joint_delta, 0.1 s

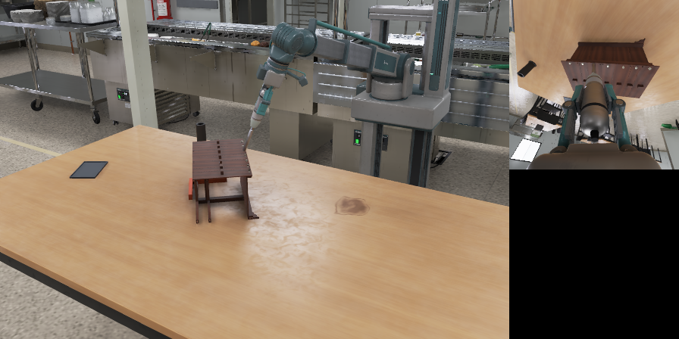R joints 3 106 193 193 -22 -100 42, 876 -124 310, 6 -38 -92, 78 60 -19, 34. Torso joints 555. Base. Camera 2148 689 763, -76 -51 -40, -54 84 -3

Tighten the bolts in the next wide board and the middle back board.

R510508504504524484496466
